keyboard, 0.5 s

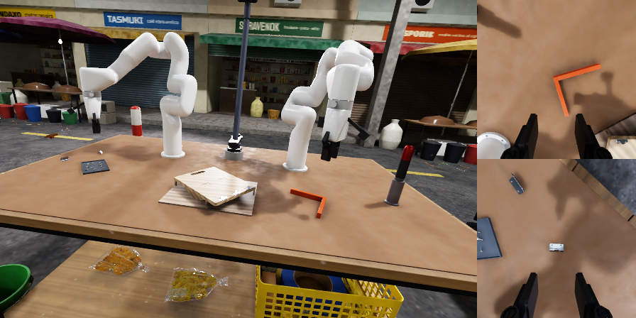R -704 255 1116, 0 100 0, -49 0 87, 46. L 332 201 735, 0 100 0, -70 0 -71, 46. Camera 391, 2 32 95, 100 -7 0

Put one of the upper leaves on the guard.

R> d1 f3 e8
